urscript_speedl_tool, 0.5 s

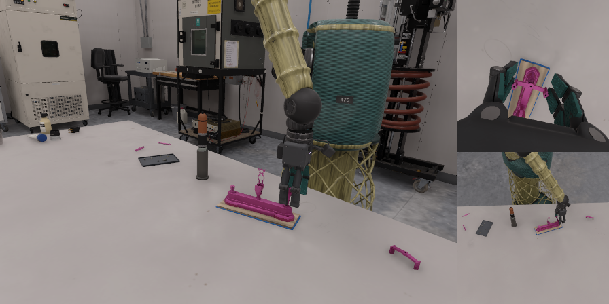R 181 346 705, 1 100 2, -47 3 -88, 66. Camera 429, 1 32 95, 100 -3 0

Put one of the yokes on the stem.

speedl(in_tool([0.000, -0.001, 0.004, 0.00, 0.00, 0.00]), a=5)
rq_move(118)
